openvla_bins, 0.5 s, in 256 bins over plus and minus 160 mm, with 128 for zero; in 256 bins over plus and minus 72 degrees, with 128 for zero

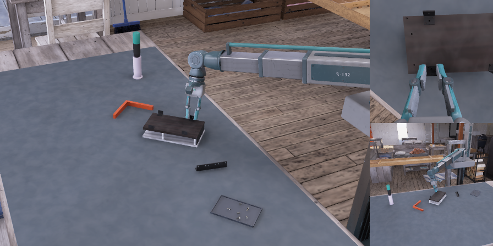R 29 -32 1965, -12 96 27, -96 -18 22, 20. Base. Camera 1097, 2 -84 -54

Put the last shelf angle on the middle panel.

130 127 129 128 128 128 29 128 128 128
